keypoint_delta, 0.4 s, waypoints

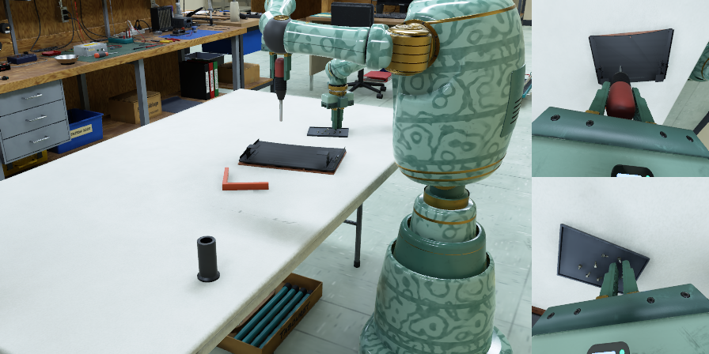R 250 623 1985, 0 100 -1, 90 0 43, 10. L 39 377 1727, 0 100 0, 81 0 -59, 37. Base. Camera 648, -1 38 92, 100 2 0

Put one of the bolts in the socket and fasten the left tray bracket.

R501512500495499500503500503 L500499500492500506509499494
